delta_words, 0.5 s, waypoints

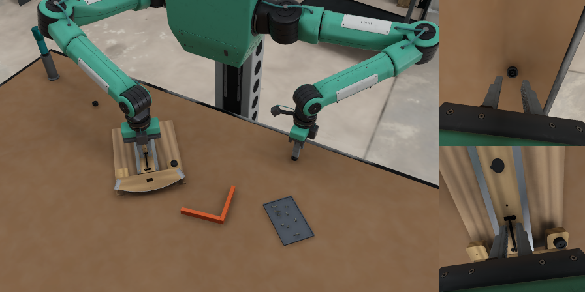R -237 964 880, 1 100 -3, 98 0 21, 14. L 253 984 912, 0 100 -1, 47 1 88, 32. Base. Camera 1034, 0 73 69, 100 0 0

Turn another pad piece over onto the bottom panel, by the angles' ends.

R right 1 up 12 tipaway 0 L right 0 open 1 B500500500
